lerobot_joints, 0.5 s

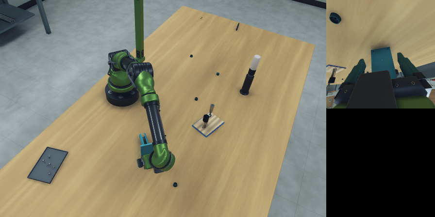R joints 36 58 -10 58 -32 120 -42, 346 -291 829, -38 37 -84, -70 -72 0, 94. Camera 613 -773 1724, -30 61 -74, 87 48 4
{"j1.pos": 36.2, "j2.pos": 57.7, "j3.pos": -10.2, "j4.pos": 57.8, "j5.pos": -31.7, "j6.pos": 120.1, "j7.pos": -42.3, "grip.pos": 100}

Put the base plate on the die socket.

{"j1.pos": 35.9, "j2.pos": 57.0, "j3.pos": -10.1, "j4.pos": 61.7, "j5.pos": -29.1, "j6.pos": 115.3, "j7.pos": -39.8, "grip.pos": 100}
